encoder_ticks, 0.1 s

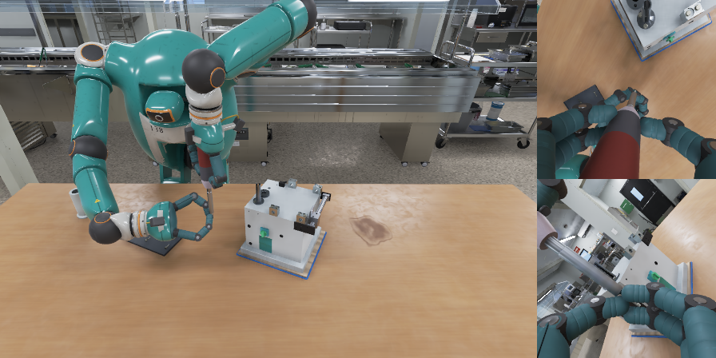R joints 67 6 -34 41 -54 68 -139, 506 191 153, -22 98 -2, 66 13 -74, 0, tips 0 -6 128, 12 4 130, -12 4 130. L joints 126 60 -113 86 -51 76 72, 509 191 259, -13 -9 -99, 82 55 -15, 21, tips 0 20 129, 12 -17 130, -12 -20 130. Torso joints 460. Base. Camera 1057 323 607, -84 0 -54, 0 100 0
2815,2111,1659,2514,1439,2822,466,0,0,-6,128,12,4,130,-12,4,130,3487,2728,764,3021,1466,2913,2866,21,0,20,129,12,-17,130,-12,-20,130,460,0,0,2048

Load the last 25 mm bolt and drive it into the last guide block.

2815,2111,1658,2515,1438,2822,466,0,0,-6,128,12,3,129,-12,3,129,3490,2729,766,3018,1468,2920,2865,6,0,8,122,12,-6,124,-12,-11,125,460,0,0,2048
